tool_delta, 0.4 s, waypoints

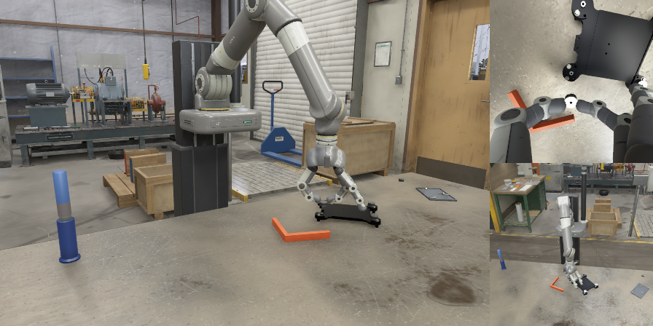R 239 351 1022, 1 100 0, 99 -1 -15, 15, tips 0 -21 158, 30 108 170, 0 18 159, -30 108 169. Base. Camera 426, 0 22 98, 100 0 0

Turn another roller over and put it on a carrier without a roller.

R523502507502500481485t500501500i500500500m500497499r500500500 B500500500
